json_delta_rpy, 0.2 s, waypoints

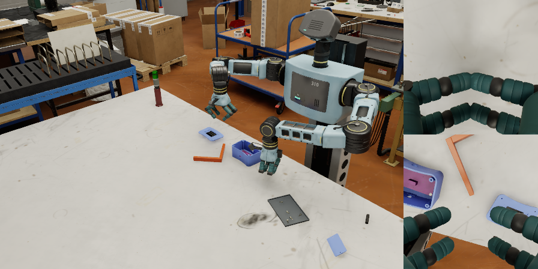R 431 -234 165, 0 1 -100, 34 -94 -1, 35, tips 19 -26 110, 19 26 110, -19 26 110, -19 -25 110. L 441 79 34, -1 2 -100, -92 -39 0, 0, tips 19 5 109, 19 -5 109, -19 -5 109, -19 5 109. Base. Camera 1341 861 929, -51 -70 -51, -79 61 -6

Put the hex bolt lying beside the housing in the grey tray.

{"right": {"position": {"x": -0.2, "y": 0.0, "z": 0.1}, "thumb": {"thumb_x": 0.0, "thumb_y": -0.4, "thumb_z": 0.5}, "index": {"index_x": 0.0, "index_y": 0.4, "index_z": 0.1}, "middle": {"middle_x": 0.0, "middle_y": 0.0, "middle_z": -0.7}, "ring": {"ring_x": 0.0, "ring_y": -0.3, "ring_z": 0.1}}, "left": {"position": {"x": 34.2, "y": 63.1, "z": 3.1}, "rotation": {"roll": 0.4, "pitch": -0.2, "yaw": 13.2}, "thumb": {"thumb_x": 0.0, "thumb_y": -6.1, "thumb_z": -5.2}, "index": {"index_x": -1.0, "index_y": 7.8, "index_z": -5.3}, "middle": {"middle_x": 0.0, "middle_y": 8.7, "middle_z": -6.9}, "ring": {"ring_x": 0.0, "ring_y": -8.9, "ring_z": -7.0}}, "base": {"forward": -0.2, "left": -0.4, "turn_left": 0.0}}
